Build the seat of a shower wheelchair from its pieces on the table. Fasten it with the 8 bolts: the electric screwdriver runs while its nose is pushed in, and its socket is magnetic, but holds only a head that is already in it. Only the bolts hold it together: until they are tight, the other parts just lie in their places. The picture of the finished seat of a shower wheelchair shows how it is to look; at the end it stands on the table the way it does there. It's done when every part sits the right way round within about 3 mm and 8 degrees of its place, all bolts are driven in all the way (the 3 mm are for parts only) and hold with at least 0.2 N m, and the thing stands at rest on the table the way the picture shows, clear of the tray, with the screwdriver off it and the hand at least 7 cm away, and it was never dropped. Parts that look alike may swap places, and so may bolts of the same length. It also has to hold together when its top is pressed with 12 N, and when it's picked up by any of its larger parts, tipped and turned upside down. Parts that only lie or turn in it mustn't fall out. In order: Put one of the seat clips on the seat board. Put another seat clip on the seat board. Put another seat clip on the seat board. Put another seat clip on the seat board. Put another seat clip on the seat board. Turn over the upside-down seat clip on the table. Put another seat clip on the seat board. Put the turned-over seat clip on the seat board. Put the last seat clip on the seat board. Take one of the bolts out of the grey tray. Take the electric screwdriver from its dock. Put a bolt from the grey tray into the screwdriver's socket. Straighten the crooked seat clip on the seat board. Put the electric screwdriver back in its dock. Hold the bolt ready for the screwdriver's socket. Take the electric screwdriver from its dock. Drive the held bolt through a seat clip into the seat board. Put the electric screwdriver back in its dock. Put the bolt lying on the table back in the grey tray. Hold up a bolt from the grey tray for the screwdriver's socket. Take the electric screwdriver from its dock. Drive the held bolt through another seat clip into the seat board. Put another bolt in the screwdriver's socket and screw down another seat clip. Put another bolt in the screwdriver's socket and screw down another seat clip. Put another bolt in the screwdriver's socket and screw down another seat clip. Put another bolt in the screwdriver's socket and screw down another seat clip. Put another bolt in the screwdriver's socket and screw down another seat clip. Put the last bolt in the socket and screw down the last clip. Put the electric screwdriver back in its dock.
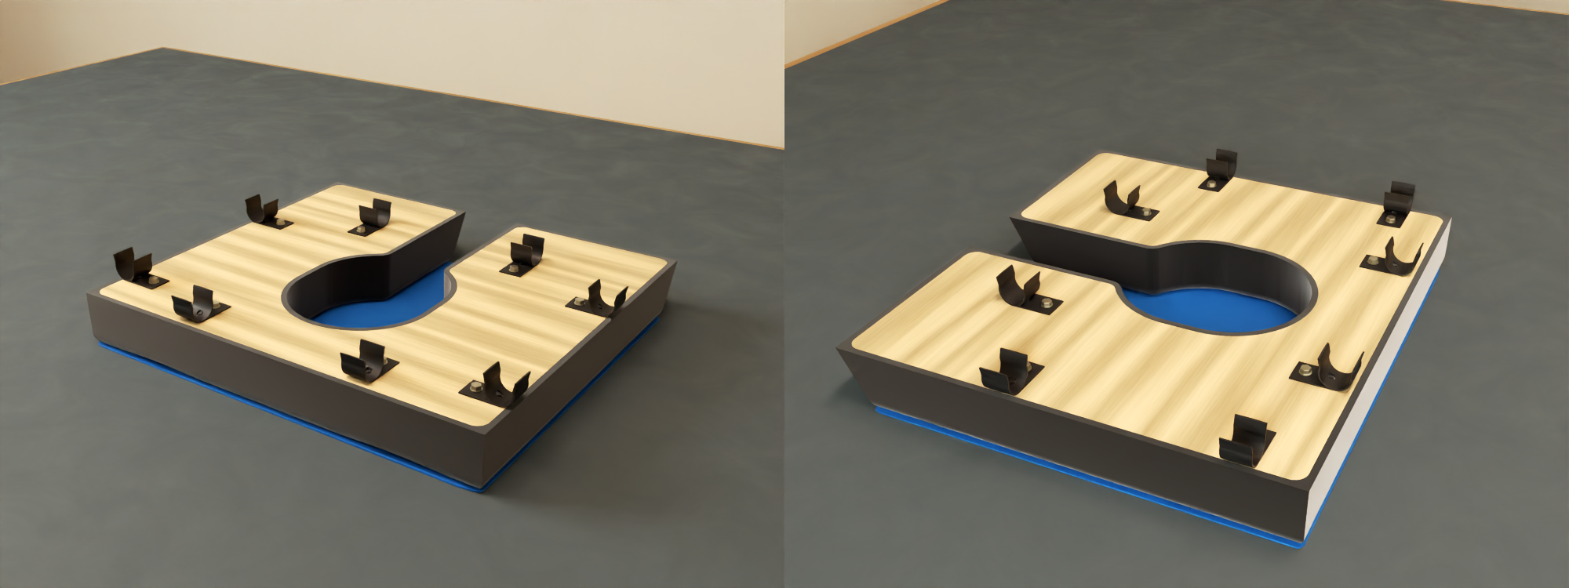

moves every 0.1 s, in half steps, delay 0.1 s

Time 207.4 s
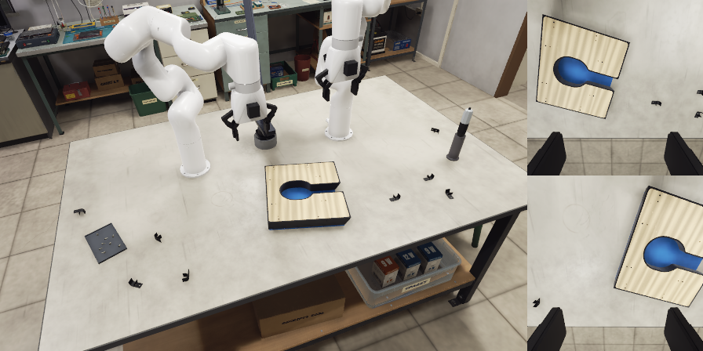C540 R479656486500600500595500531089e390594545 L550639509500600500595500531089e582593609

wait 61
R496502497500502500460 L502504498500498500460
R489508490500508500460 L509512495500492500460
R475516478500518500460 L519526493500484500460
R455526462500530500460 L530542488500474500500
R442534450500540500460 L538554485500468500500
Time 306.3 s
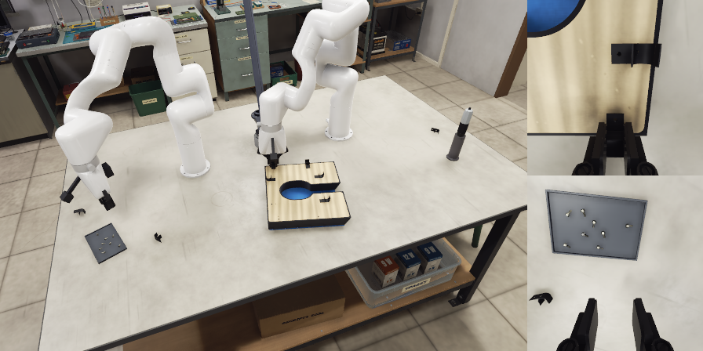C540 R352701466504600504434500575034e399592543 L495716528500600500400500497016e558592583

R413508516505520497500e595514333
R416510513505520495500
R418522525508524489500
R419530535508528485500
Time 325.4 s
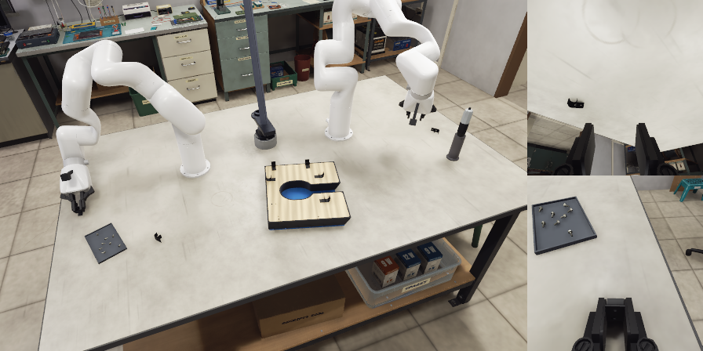C540 R315726486520554418403500476016e368610522 L646699571521588543411498546040e583598625

L595554531507512491500
L590560532507512493500e514472371
L585550530507510493500
L571546526505508493500e474504276
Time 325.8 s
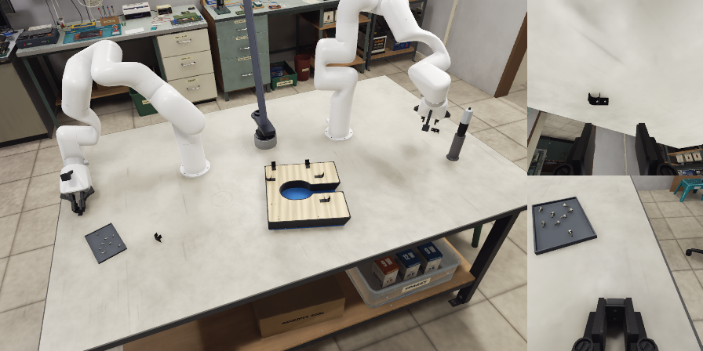C540 R315726486520554418403500476016e368610522 L665710578526584547414498552040e584592594

L558542516501508490500
L530554520
R500500500 L513534508
L506516503
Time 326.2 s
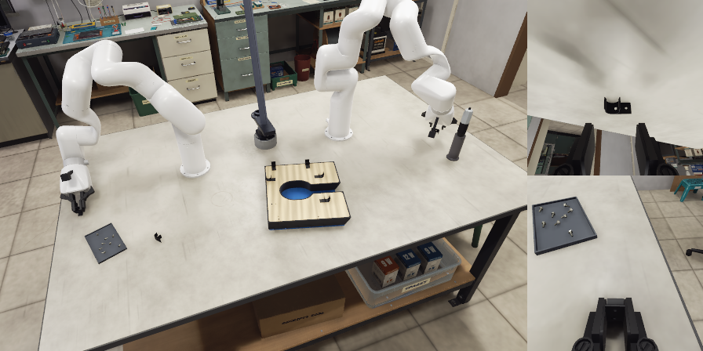C540 R315726486520554418403500476016e368610522 L674719582530582548416499554040e584597569

R500500500
L500500498500502500500
hold
hold
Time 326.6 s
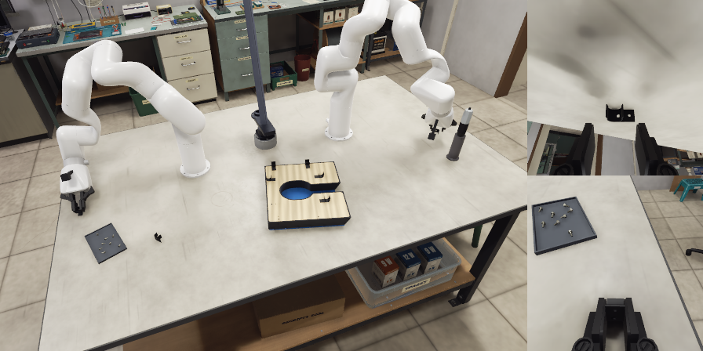C540 R315726486520554418403500477016e368610522 L674720582531582548416499555040e585597568

hold
hold
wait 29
L502504500
L502512502500496500500
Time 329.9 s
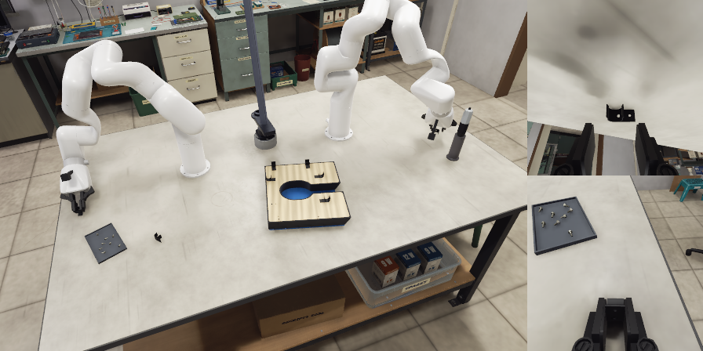C540 R315726486520554418403500477016e368610522 L674720582531582548416500555040e585597568

L503520505500494500500
L503524506
L505524509
L503522508
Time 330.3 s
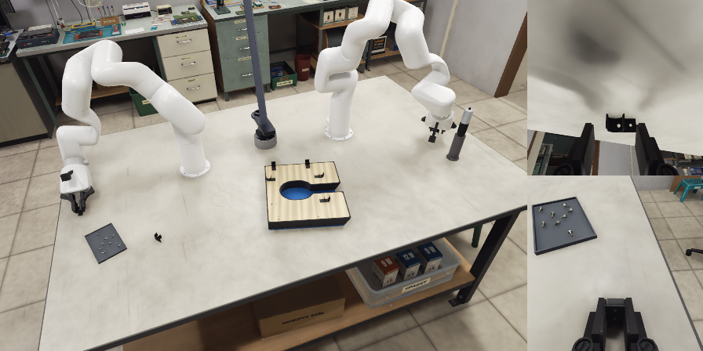C540 R315726486520554418403500477016e368610522 L675725583530582549415499553040e588600563

L503516508
hold
L502502502
hold
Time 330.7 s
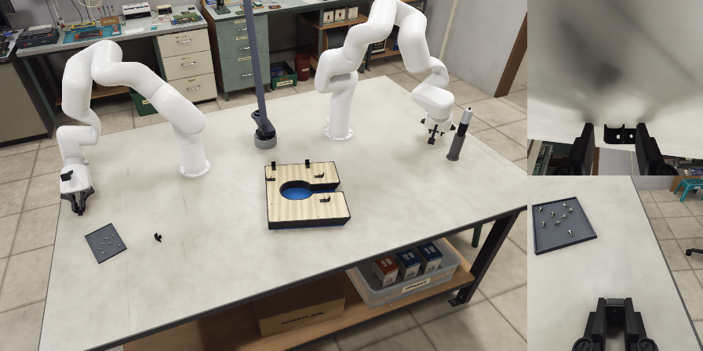C540 R315726486520554418403500477016e368610522 L676727584530582549415500553040e589602561

L500500500500500500472
hold
hold
hold
hold
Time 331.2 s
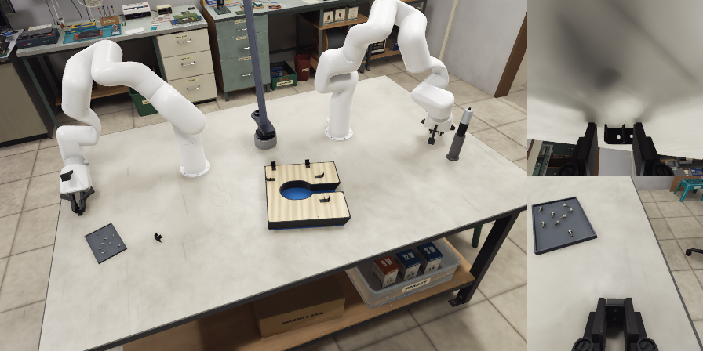C540 R315726486520554418403500477016e368610522 L676727584530582549415500553025e589602561

hold
hold
hold
L500500502500500500490
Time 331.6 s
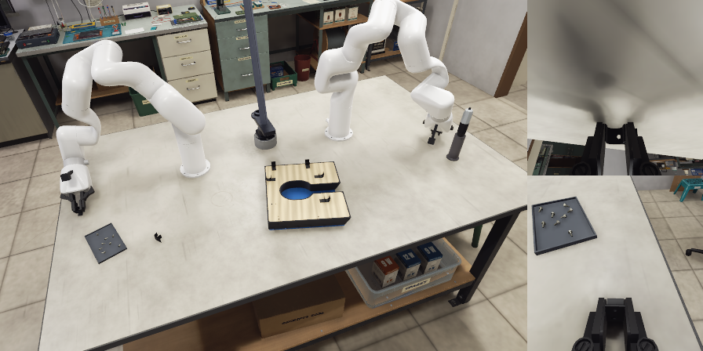C540 R315726486520554418403500477016e368610522 L676727584530582549415500553019e589602561

hold
hold
hold
hold
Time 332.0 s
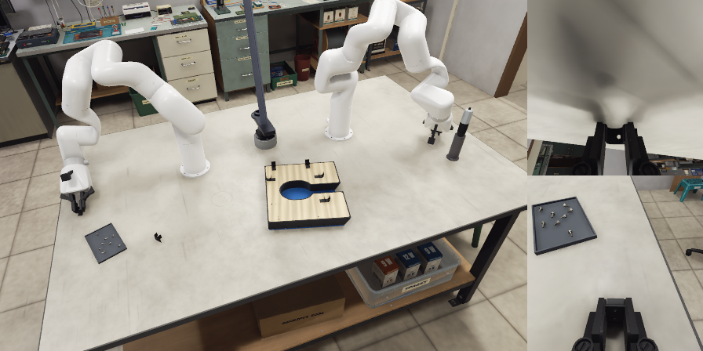C540 R315726486520554418403500477016e368610522 L675727585530582549415500553019e589602561

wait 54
R500500500500500500518
hold
hold
hold
hold
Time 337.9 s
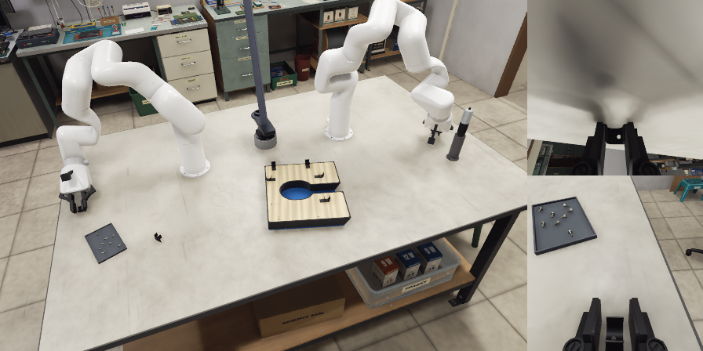C540 R315726486520554418403500477035e368610522 L675727585530582549415500553019e589602561

hold
R500496502 L500496498
R499486510502500500500 L500482498
R496476516510500503500 L495466491496500501500
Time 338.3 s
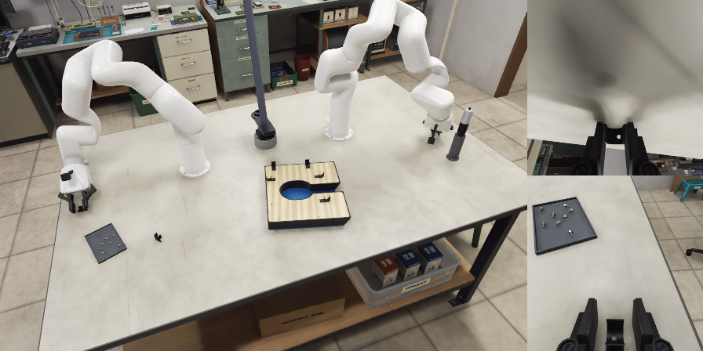C540 R315725487520555419403500476034e369610523 L675726584530582549415500553019e588601562

R496478512529500508500 L475456472487504508500
R501486504551498511500 L454456453478510515500
R502490498565498515500 L439456443473512521500
R500494502568500517500 L429460440472512525500
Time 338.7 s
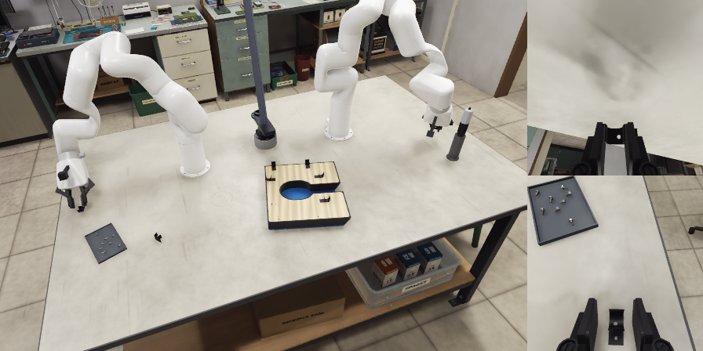C540 R314722489514581443403501476034e381601522 L666716575524592532419500559019e583592588

R500492498570500518500 L430458434470514524500
R500492498568500517500 L429460430473516523500
R499490496562500517500 L427464428477516521500e496526604
R499494496554500515500 L417470424481516520500
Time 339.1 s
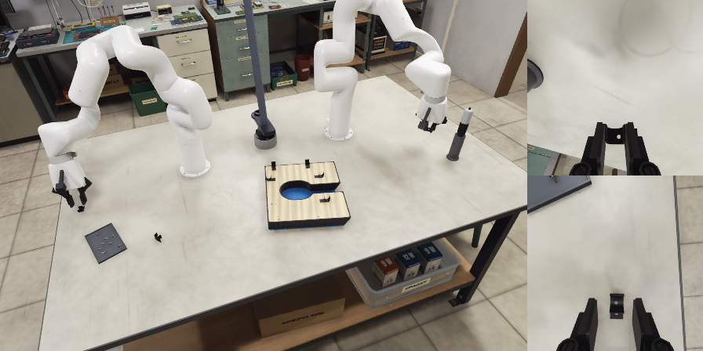C540 R314721489506598480403501477034e393598520 L653709562514598515425501566019e581595619

R498498498541500512500 L415476424485516518500
R498500498527498508500 L416480422488518515500
L412486417490518513500
L411490415490518511500
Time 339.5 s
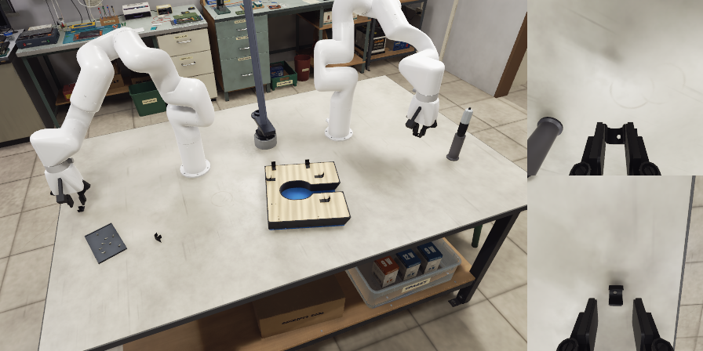C540 R314720489500600500403500476034e396599515 L633704545504600504435500576019e583598626

L412494419493518509500
L413498424493516507500e525498481
R500500500 L415498426495516507500
L417496426495518507500
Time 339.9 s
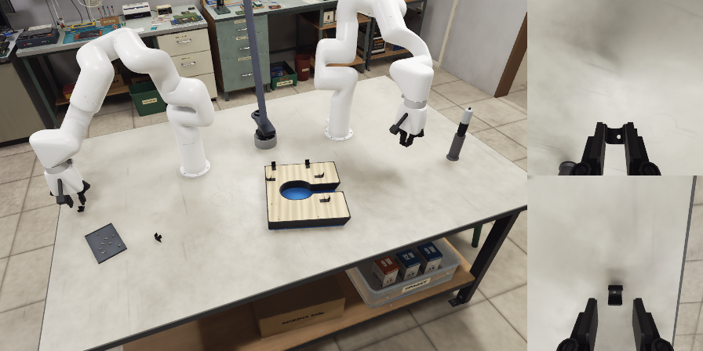C540 R314720489500600500403500476034e396599515 L618704531500600500443500582019e587597622

L418492422497518506500
L417496424497518504500
L417496424495518503500
L417498428495516505500
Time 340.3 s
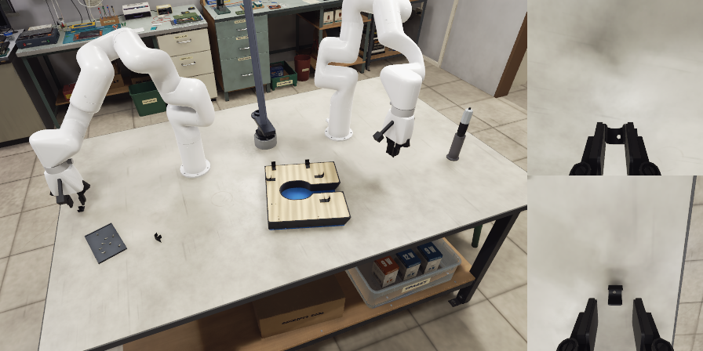C540 R314720489500600500403500476034e396599515 L601703516497600499454500589019e588594610

L417500428495516507500
L417504428497518508500
L417506426495518509500
L414504422494516513500
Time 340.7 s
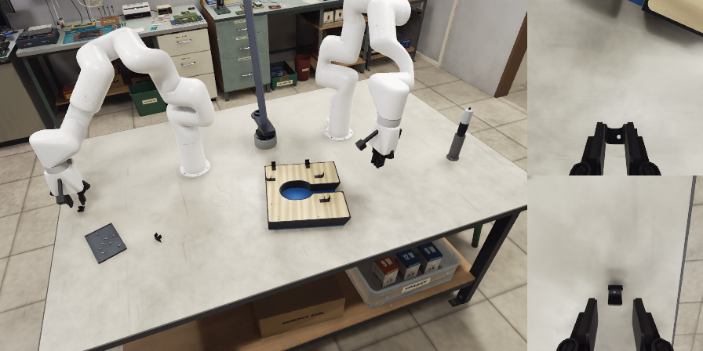C540 R314720489500600500403500476034e396599515 L584703501492600497465500594019e583592596

L412504423494516517500
L413502426493516519500
L417504424493516523500
L420508422492516529500
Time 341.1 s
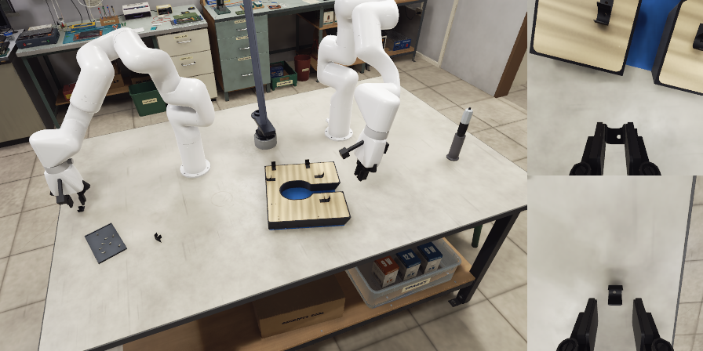C540 R314720489500600500403500476034e396599515 L566704486478598496476499597019e569592580

L421512427491516535500
L428514434491514537500e443532428
L441512444491510539500
L444512450492510541500
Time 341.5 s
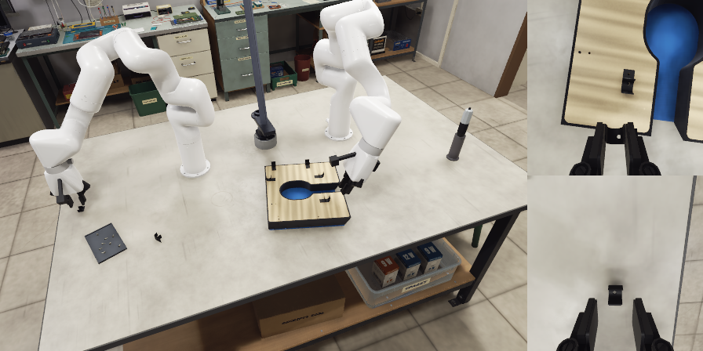C540 R314720489500600500403500476034e396599515 L550706473455589494487500599019e556598565

L454514455494508542500
L455514458494508542500
L455514460497508540500
L455512460497508540500
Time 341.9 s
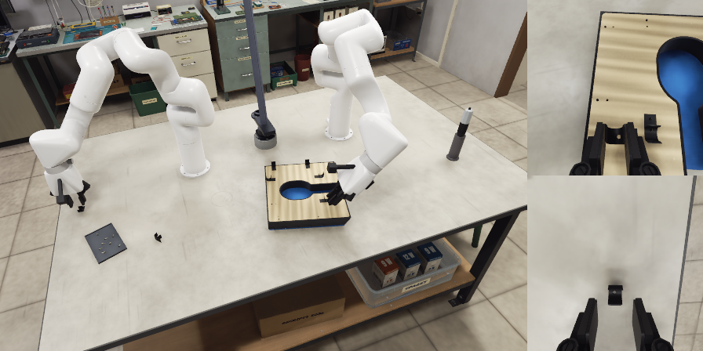C540 R314720489500600500403500476034e396599515 L540709464432573495493500600019e555606552

L458516464497506538500
L470520470498504532500
L485526480e501540460
L495526489499500508500
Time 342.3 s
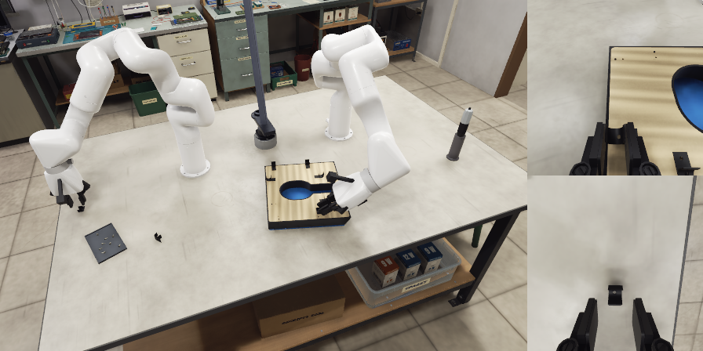C540 R314720489500600500403500476034e396599515 L533713458419558498497500600019e557615542

hold
L502506498
hold
hold
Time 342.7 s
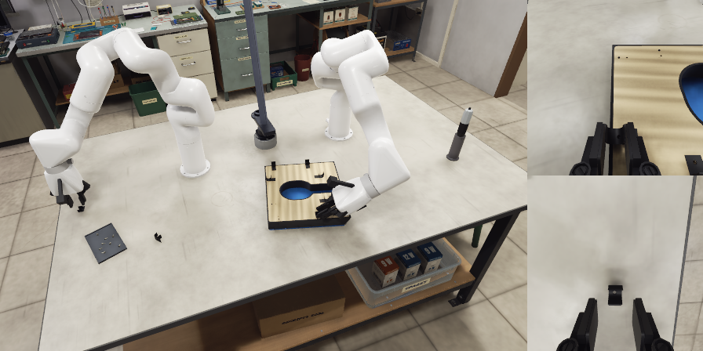C540 R314720489500600500403500476034e396599515 L533715457418557497497500600019e556617540

hold
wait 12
L500500502502500498500
L500502502
hold
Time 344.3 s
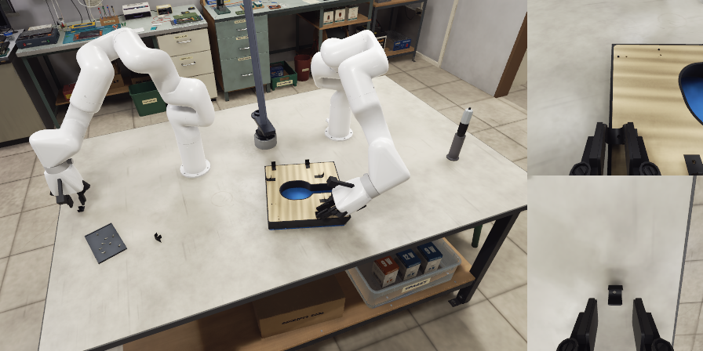C540 R314720489500600500403500476034e396599515 L533715458418558498497499600019e556616541

L502504500
hold
L500504500
L498504500
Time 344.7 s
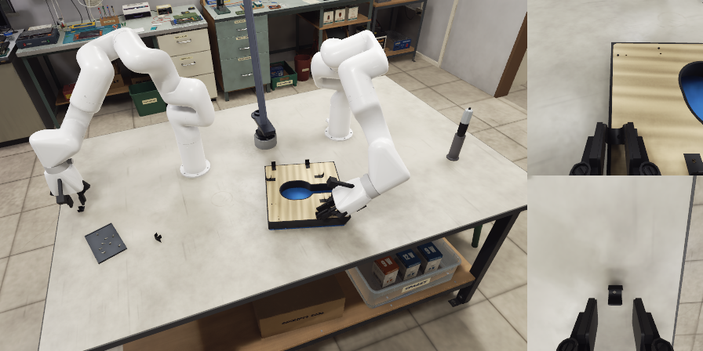C540 R314720489500600500403500476034e396599515 L533716458418558498497499600019e556617540

hold
hold
hold
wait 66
R500506500500502500500
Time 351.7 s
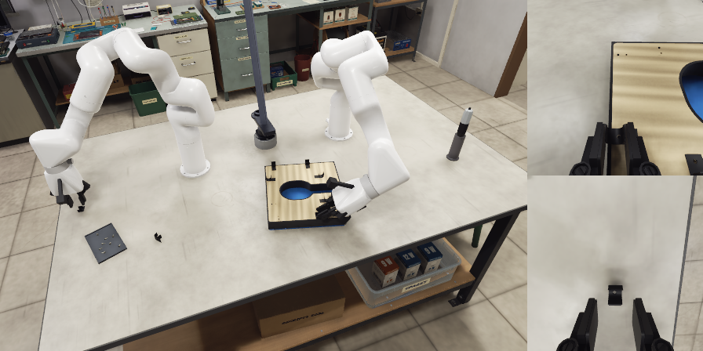C540 R314720489500600500403500476034e396599515 L533716458418558498497499600019e556617540

R498516500
R500528500500504500500
R500528498
R500528500
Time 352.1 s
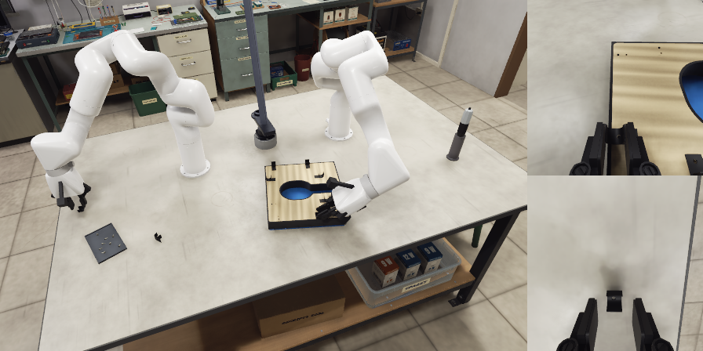C540 R314725489500600500402500478034e394600512 L533716458418558498497499600019e556617540

R500522502
R500516502
R500508500500500500500
hold
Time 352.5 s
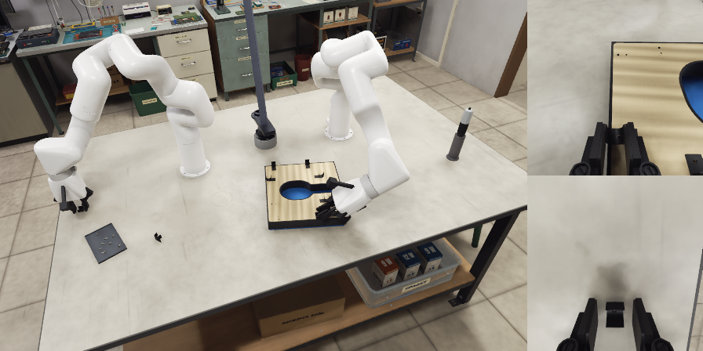C540 R314728489500600500402500478034e393602510 L533716458418558498497499600019e556617540

hold
R500500500500500500475
hold
hold
hold
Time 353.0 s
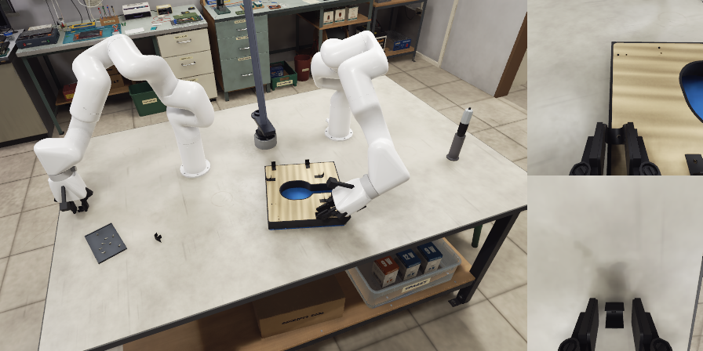C540 R314728489500600500402500478024e393602510 L533716458418558498497499600019e556617540

hold
hold
hold
hold
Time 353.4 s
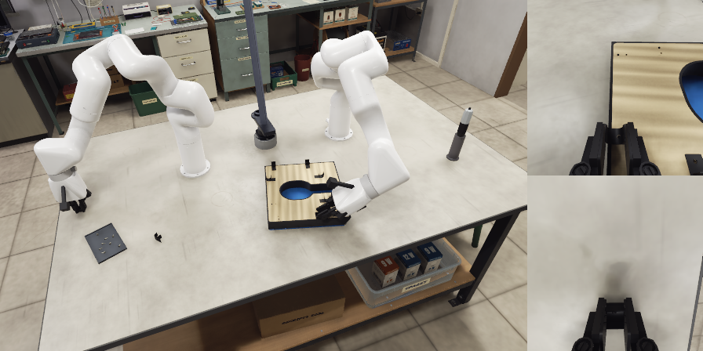C540 R314728489500600500402500478016e393602510 L533716458418558498497499600019e556617540

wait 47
L500502500500500500514
L500502500500500500509
hold
L500500500
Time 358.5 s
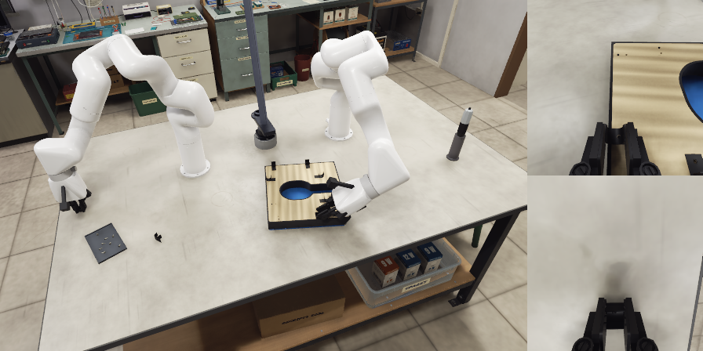C540 R314728489500600500402500478016e393602510 L533716458418558498497499600025e556617540

hold
hold
R500494498 L502496500
R500480498 L504480501
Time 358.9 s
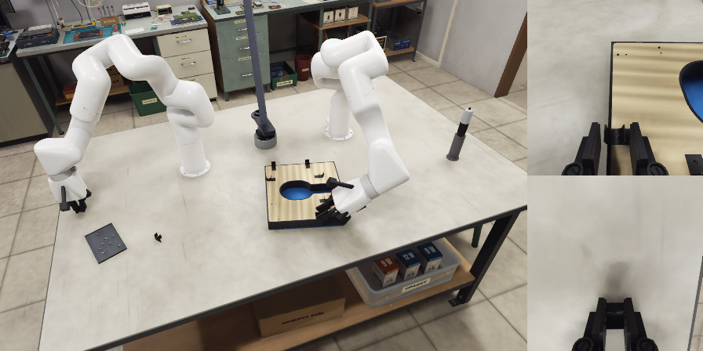C540 R314728489500600500402500478016e393602510 L533716458418558498497499600028e556617540

R508464497 L508460501500498500500
R537454495 L516438504500494498500
R568452489500502500500 L525426511501490494534
R589454484502504500500 L540416520499482490500
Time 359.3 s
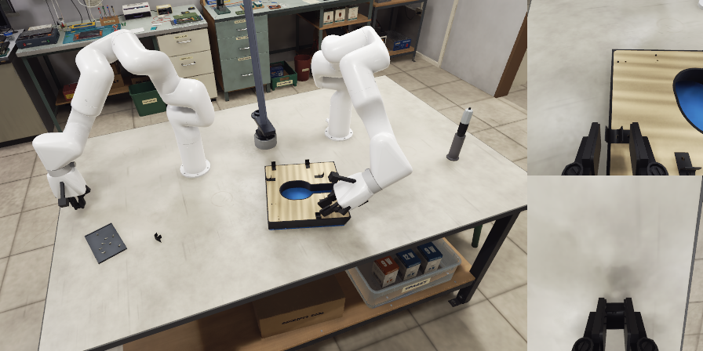C540 R319721488500600500402500478016e399596520 L535707459419558496494499600028e558610547

R597458481502504498500 L549412525502474486500
R606464480500504498500 L556408530504470484500
R612466481 L558404532504468482500
R609472485500502498500 L564412533504468482500
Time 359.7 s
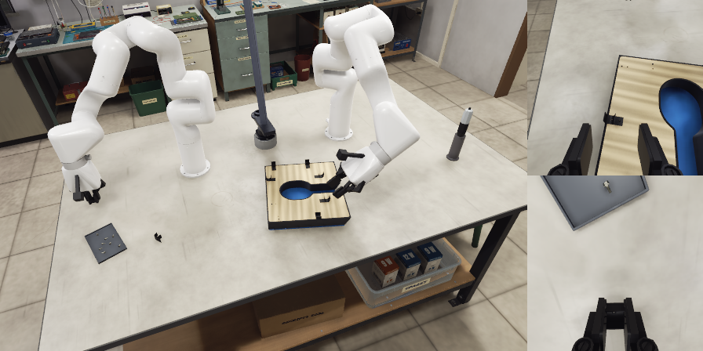C540 R342712484499600500402499482016e403591545 L547686465429567480473500596058e564596568

R609478485502502498500 L564420535506468483500
R609486488502504498500 L571432540508466483500
R609492485500504500500 L579444545508466483500
R605494484 L582456548510466483500
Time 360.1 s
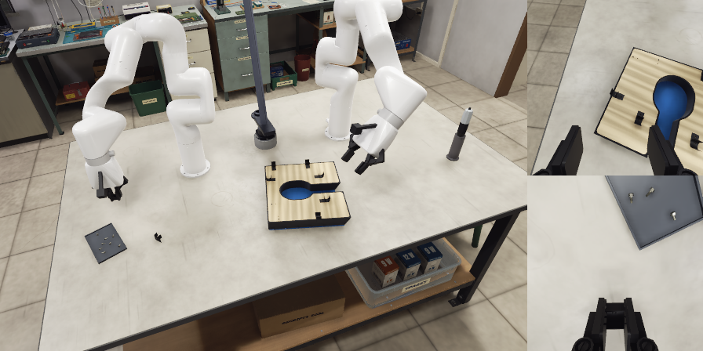C540 R361708482499600501401500483016e406593561 L560673471441574469453499588062e578591591

R608496480500502498500 L587462546510466485500
R608496480500502498500 L595468547512466485500e528510576
R608496480500502498500 L598476550512466485500
R612496481500504500500 L602480554514466486500
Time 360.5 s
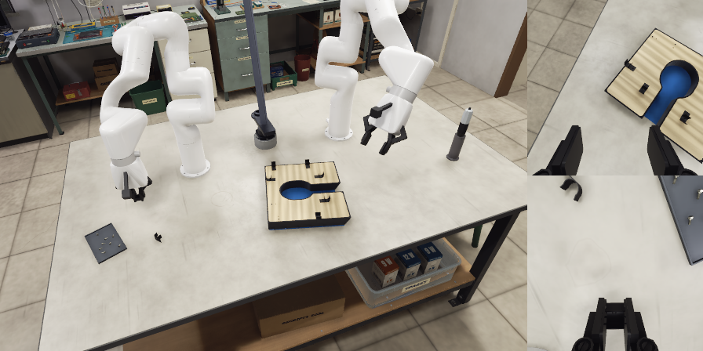C540 R383707478499600501401499485016e407594567 L578666481457582462433499574062e584593607

R611498483 L597488558514468486500
R611498485500502498500 L597492560516468488500
R609498483498502498500 L597496562515468490500
R612500479498504498500 L598496564515466490500
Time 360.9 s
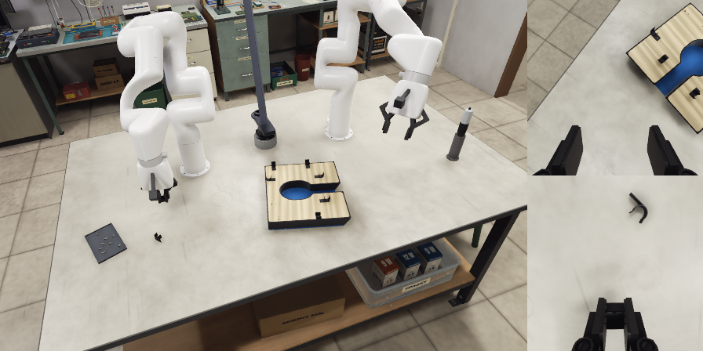C540 R405707474499600501401499488016e406594566 L598664493473588462418499557062e581595617

R612502477 L596498564517468490500
R610500475500502498500 L592500563517468492500
R612498475500502498500 L595498561517468492500
R610496479 L595498559517468494500
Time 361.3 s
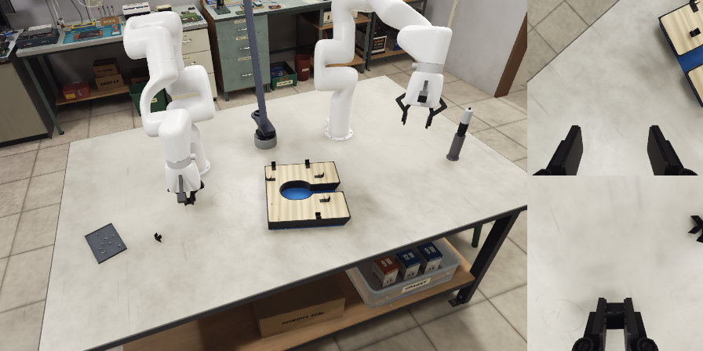C540 R428707469499600501401499490016e408592557 L617663506486593466407499536062e577595621

R614498481500502498500 L597500558519468494500
R612504481500504500500 L599502556519468496500
R610508481 L595500555519468496500
R606506480 L593500557516470498500
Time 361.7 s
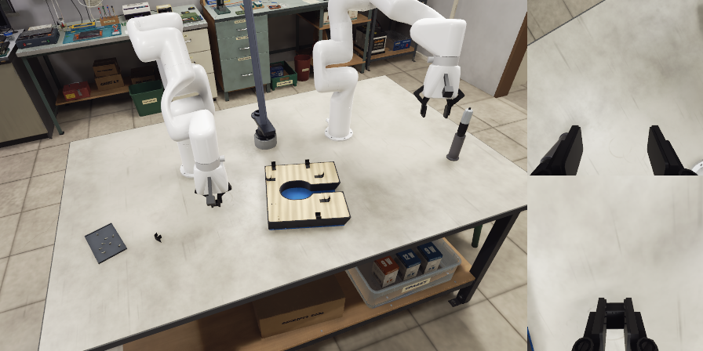C540 R451707466499600501400499492016e414590545 L637663517496597476401499514062e575594616

R612504479498502498500 L597498560516468498500
R610506481500504498500 L597502558518468500500
R605512484500504500500 L594500551518470500500
R609516483500504500500 L595502555518468500500
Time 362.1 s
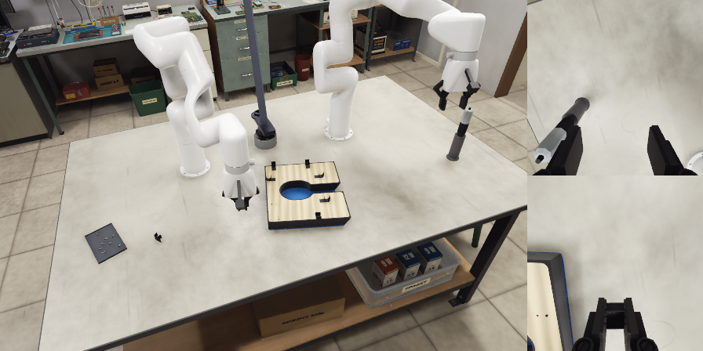C540 R476709461499600501400499495016e422592532 L659663530500599489401499489062e577591605

R607520482 L593502557516468502500
R593522480498502498500 L580510549514472502500
R573522484498502498500 L563518539512480502500
R545526492 L539526525508488501500
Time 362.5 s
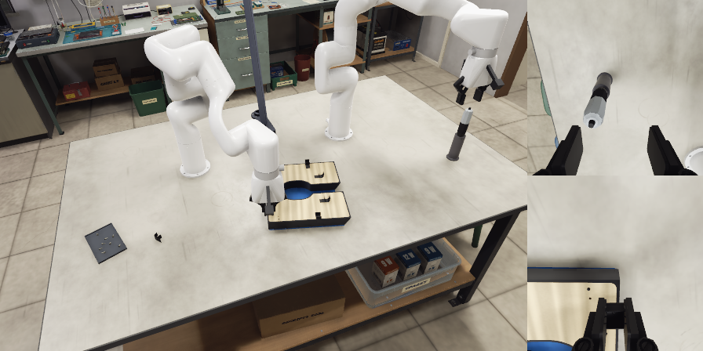C540 R494713458500600501400500496016e432597521 L674665539501600498404500471062e581591591

R514524498 L515524510
R500518500 L504514503
hold
hold
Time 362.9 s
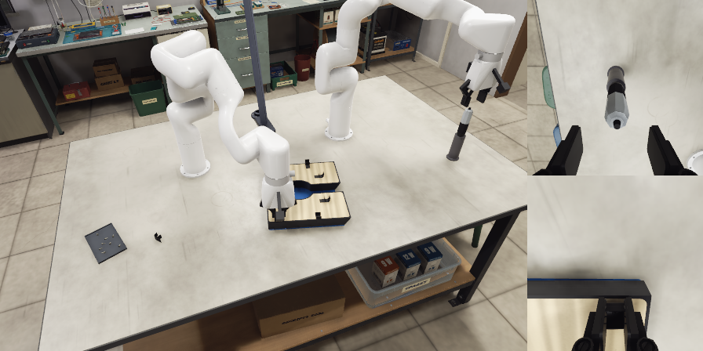C540 R497717457500600501400500497016e434598518 L678668542500600500405500468062e582592589

hold
hold
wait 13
R498502500500502502500
R498504500
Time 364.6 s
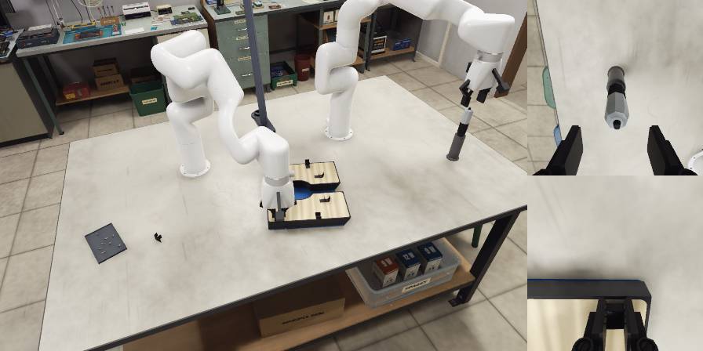C540 R497717457500600500400500497016e434598518 L677668542500600500405500468062e582592589

R500506500
R500506500
R500506500
hold
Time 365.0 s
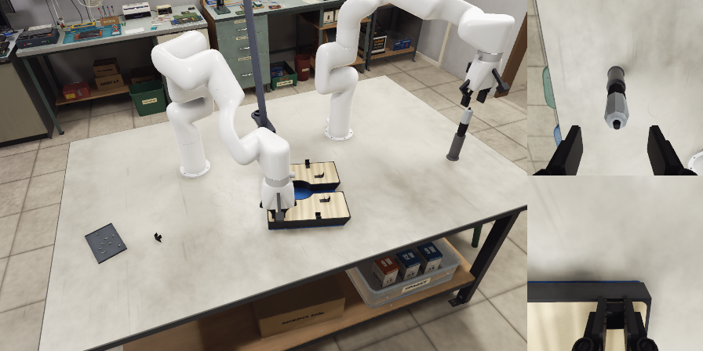C540 R497718457499600500400499497016e434598518 L677668542500600500405500468062e582592589

R498506500
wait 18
R500504502
hold
hold
R500504502
